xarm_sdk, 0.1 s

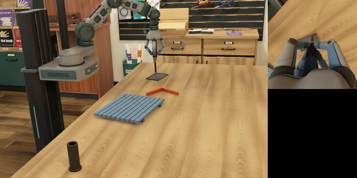R 467 429 917, 0 -1 -100, 98 17 0, 24, tips 0 -22 155, 20 0 155, 0 21 155, -21 0 155. Base. Camera 994 -1666 1400, -30 90 -32, 95 30 -5
arm.set_servo_cartesian([467.1, 429.4, 916.7, -179.9, 0.3, 100.0])
arm.set_gripper_position(130)
arm.move_thumb(0.0, -22.2, 155.3)
arm.move_index(19.8, 0.0, 155.2)
arm.move_middle(0.0, 21.2, 155.3)
arm.move_ring(-21.1, 0.0, 155.2)
base.move(0.0, 0.0, 0.0)

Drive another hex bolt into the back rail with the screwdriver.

arm.set_servo_cartesian([468.0, 429.6, 918.5, -179.9, 0.3, 83.0])
arm.set_gripper_position(52)
arm.move_thumb(-1.0, -1.2, 144.3)
arm.move_index(-7.1, 0.0, 138.3)
arm.move_middle(-6.0, -10.8, 134.3)
arm.move_ring(11.5, 0.0, 133.7)
base.move(-0.1, 0.0, 0.0)
